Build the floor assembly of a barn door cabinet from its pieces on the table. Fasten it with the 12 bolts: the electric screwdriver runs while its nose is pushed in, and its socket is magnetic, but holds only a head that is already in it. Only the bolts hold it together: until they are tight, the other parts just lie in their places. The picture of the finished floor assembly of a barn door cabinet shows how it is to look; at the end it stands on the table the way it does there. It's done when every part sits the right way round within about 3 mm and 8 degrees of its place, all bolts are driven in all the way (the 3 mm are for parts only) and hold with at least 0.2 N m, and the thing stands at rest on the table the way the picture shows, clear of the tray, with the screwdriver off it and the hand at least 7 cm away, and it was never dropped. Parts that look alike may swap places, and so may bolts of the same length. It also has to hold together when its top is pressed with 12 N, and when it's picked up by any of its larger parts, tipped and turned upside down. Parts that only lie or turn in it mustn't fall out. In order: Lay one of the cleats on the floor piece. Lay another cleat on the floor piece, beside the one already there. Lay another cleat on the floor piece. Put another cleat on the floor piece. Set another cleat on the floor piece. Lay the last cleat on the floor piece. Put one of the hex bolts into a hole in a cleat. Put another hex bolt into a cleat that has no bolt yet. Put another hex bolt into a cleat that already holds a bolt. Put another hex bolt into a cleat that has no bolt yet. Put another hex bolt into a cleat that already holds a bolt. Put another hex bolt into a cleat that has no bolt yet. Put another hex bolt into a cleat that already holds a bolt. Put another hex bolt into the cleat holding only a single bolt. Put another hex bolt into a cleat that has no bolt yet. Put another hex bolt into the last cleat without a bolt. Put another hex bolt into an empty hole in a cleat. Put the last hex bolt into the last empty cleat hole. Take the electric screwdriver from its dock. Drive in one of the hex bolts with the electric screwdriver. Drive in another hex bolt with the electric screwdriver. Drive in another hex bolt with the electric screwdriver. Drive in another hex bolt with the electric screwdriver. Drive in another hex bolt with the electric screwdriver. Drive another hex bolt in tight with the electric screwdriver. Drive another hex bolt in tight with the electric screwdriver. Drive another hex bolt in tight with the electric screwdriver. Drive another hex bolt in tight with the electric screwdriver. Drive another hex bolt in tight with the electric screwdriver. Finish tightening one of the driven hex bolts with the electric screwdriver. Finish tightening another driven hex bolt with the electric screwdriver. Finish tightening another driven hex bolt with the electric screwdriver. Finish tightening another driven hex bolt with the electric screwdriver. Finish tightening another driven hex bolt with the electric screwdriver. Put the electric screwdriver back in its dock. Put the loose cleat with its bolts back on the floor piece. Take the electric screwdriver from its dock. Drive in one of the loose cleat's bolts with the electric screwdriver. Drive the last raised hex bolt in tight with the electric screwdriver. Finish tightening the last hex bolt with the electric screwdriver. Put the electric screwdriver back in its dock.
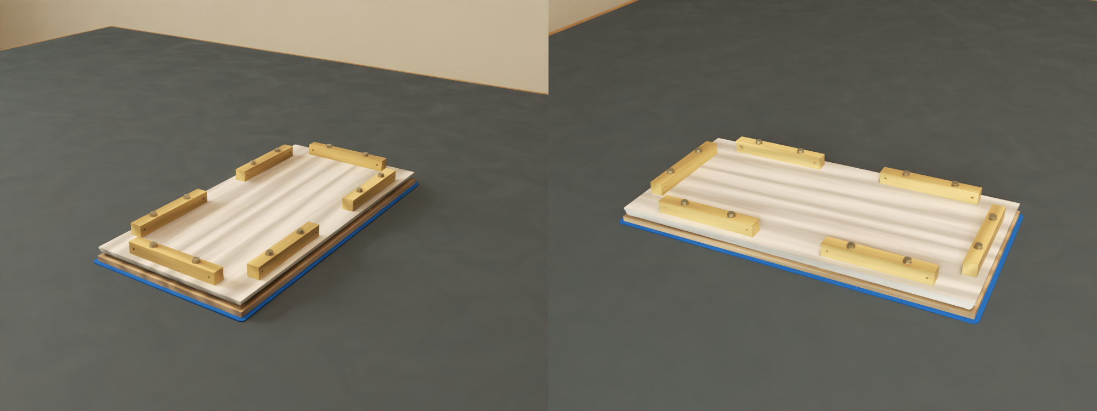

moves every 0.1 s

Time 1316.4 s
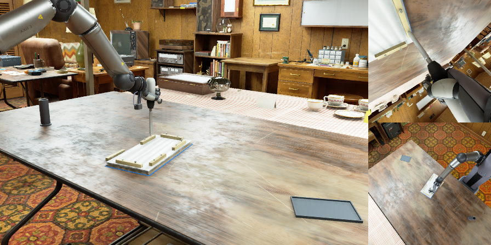C516 R482562568592519534461539583000t531555585i517530559m505528561r492528559e413485504

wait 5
Rt497505497
hold
hold
hold
R499498501i500508486
hold
hold
R498499501
hold
hold
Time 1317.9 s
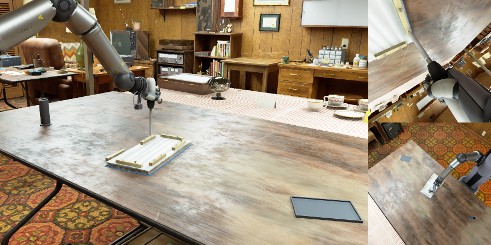C516 R482562568592519534461539583000t531555585i517530559m505528561r492528559e413486504

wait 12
R498499500
R499500500
R499502500
R500503500
R500504500
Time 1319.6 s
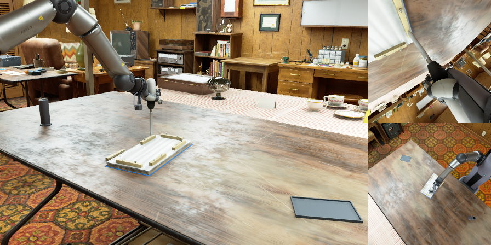C516 R482563568592519534461539583000t531555585i516530559m504528561r492528559e413486504

R499505500500500500500
R499506500
R500506500
hold
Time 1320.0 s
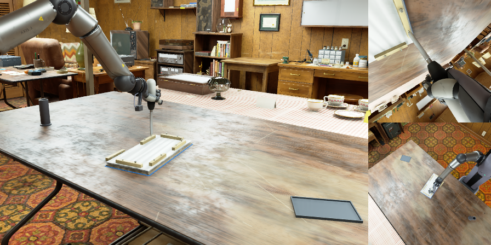C516 R482564568592519535461539583000t531555585i516530559m504528561r492528559e414487505

hold
hold
hold
hold
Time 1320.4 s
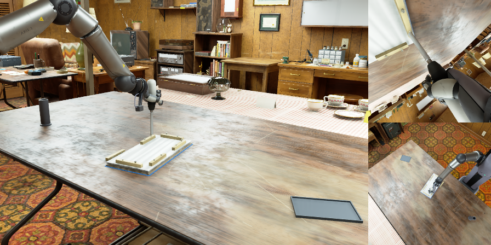C516 R483564568592520535460540583000t531555585i516530559m504528561r492528559e414487505

hold
Rm501508482
hold
hold
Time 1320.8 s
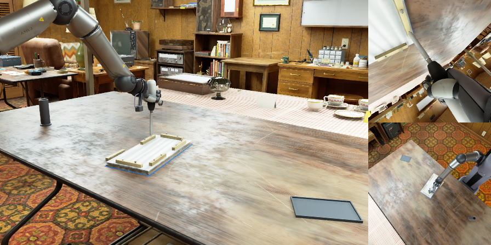C516 R483564568592520535460539583000t531555585i516530559m505528561r492528559e414488505

Rt498506497
hold
hold
hold
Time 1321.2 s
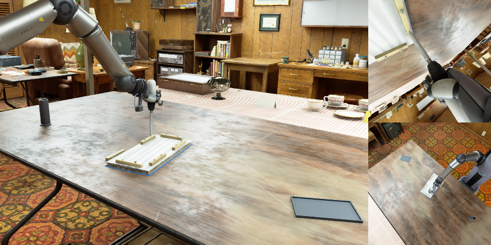C516 R482564568592520535460539583000t531555586i516530559m505528561r492528559e414488505

R499503500
hold
R499504500
hold
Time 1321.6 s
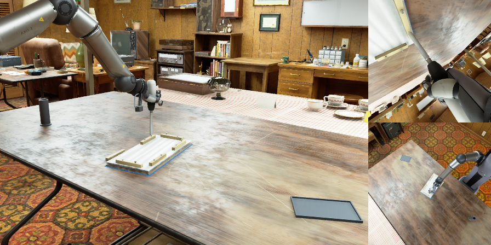C516 R482564568592520535460539583000t531555586i516530559m505528561r492528559e414488505

hold
R499504499
Rm500508482
hold
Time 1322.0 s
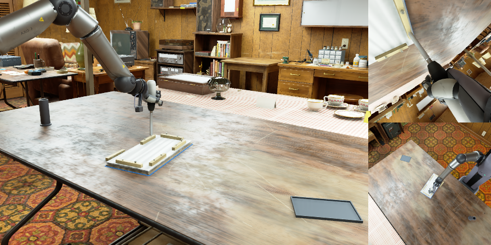C516 R482565568592520535460539583000t531555586i516530559m505528561r492528559e414488505

R499503500t497507496
hold
Ri501508487
R499503500r501507478
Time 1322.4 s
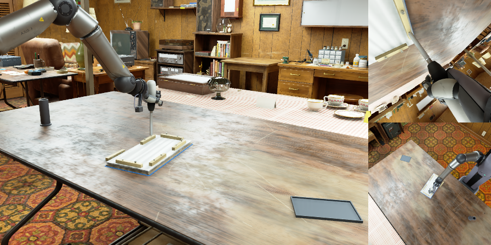C516 R482565568592520535460539583000t531555586i516530559m505528561r492528559e414488505

hold
hold
hold
hold
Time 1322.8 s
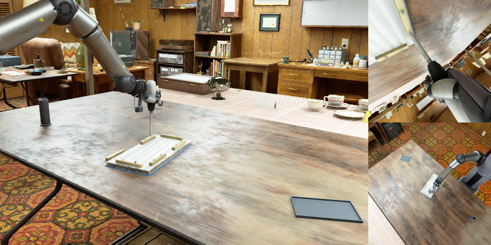C516 R482565568592520535460539583000t531555586i517530559m505528561r492528559e414488505

R499503500
hold
R499504500
Rt498507495
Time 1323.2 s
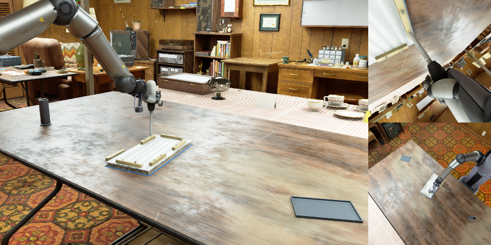C516 R482565568592520535460539583000t531555586i517530559m505528561r492528559e414488505

hold
hold
hold
hold
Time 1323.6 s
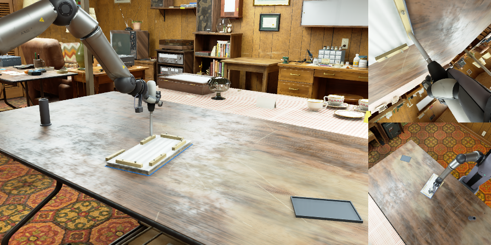C516 R482565568592520535460539583000t531555585i517530559m505528561r492528559e414488505

hold
Rt498506496
hold
R499503500
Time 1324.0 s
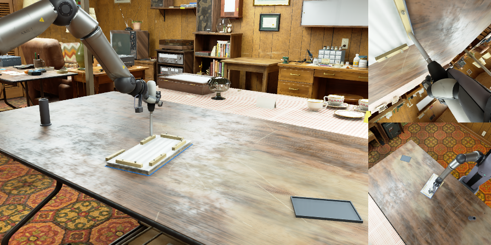C516 R482565568592520535460539583000t531555585i517530559m505528561r492528559e414488505

Rt497506497
hold
hold
R499503501
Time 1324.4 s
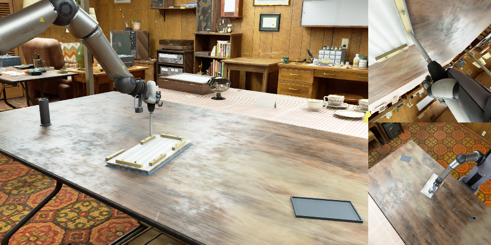C516 R482565568592520535460539583000t531555585i517530559m505528561r492528559e414488505

Rt497506497
R499503500
hold
hold
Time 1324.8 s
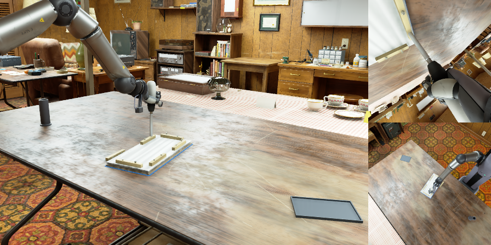C516 R482565568592520535460540583000t531555586i517530559m505528561r492528559e414488505

R499503500
hold
Ri500508486r500507478
hold
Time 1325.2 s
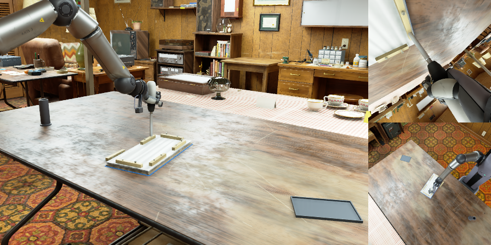C516 R482565568592520535460539583000t531555586i517530559m505528561r492528559e414488505

hold
R499503500
hold
Rt498506496
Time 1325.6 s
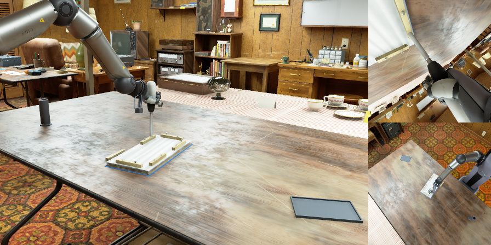C516 R482565568592520535460539583000t531555586i516530559m505528561r492528559e414488505

R499503500
hold
hold
R499503500
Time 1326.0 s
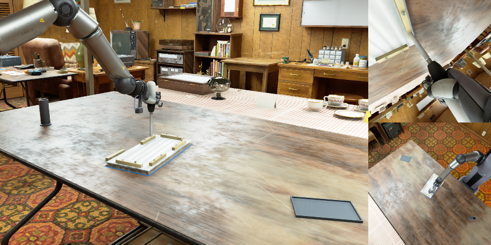C516 R482566568592520535460539583000t531555585i516530559m505528561r492528559e414489505

hold
hold
R499503500
hold
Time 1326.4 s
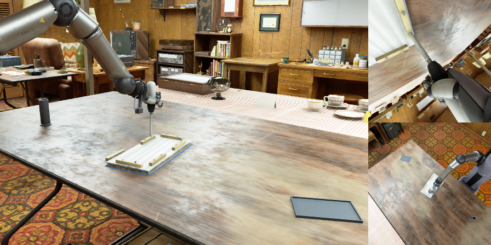C516 R482566568592520535460539583000t531555585i516530559m505528561r492528559e414489505

Rt497506496
R500503500
hold
hold
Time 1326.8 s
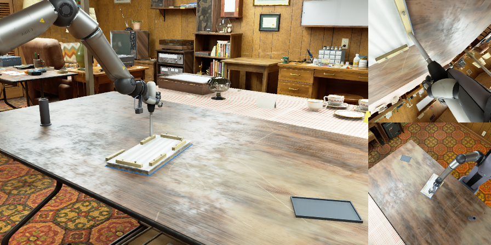C516 R482566568592520535460539583000t531555585i516530559m504528561r492528559e414489505

hold
hold
hold
Rt498505497
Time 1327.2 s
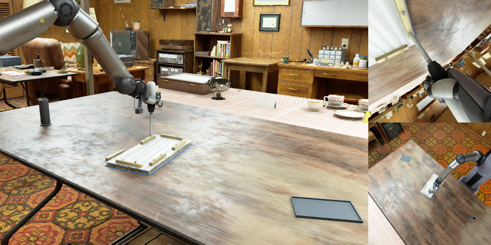C516 R482566568592520535460539583000t531555585i516530559m504528561r492528559e414489505

hold
hold
hold
hold
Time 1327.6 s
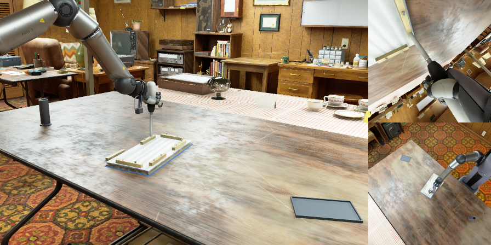C516 R482566568592520535460539583000t531555585i516530559m504528561r492528559e414489505

hold
hold
Ri501508487
hold
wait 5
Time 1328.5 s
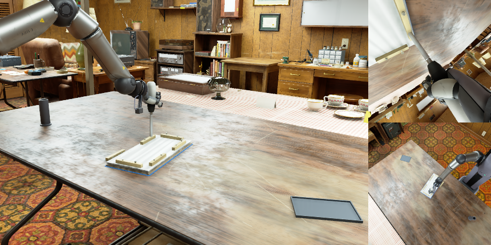C516 R482566568592520535460539583000t531555585i517530559m505528561r492528559e414489505

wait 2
R499502500
R499499500
R500495500
R501490499
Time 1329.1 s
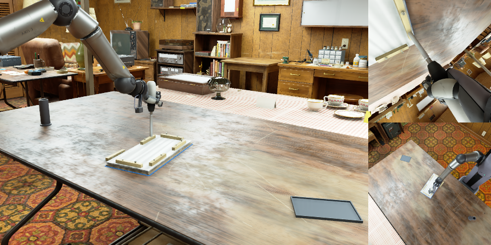C516 R482565568592520535460540583000t531555585i517530559m505528561r492528559e414488505

R507486496
R516481492
R527481486
R535486482t497506497
